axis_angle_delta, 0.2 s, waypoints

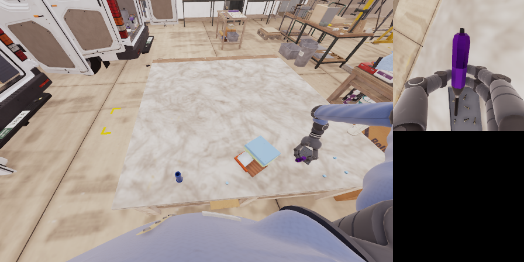R 518 -815 65, -44 13 -89, 84 42 -35, 23, tips 0 -23 176, 15 23 178, -15 23 177. Base. Head -4 51. Camera 132 -17 945, 62 -4 -78, -7 -100 -1

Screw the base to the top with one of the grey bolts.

position: 0.3 -0.4 -0.2; rotation: 0.92 0.27 -0.28 0.6; gripper: 0.9; thumb: 0.0 2.8 -1.2; index: 0.0 -2.3 -0.9; middle: 0.0 -2.3 -0.9
base: 0.0 0.0 0.0
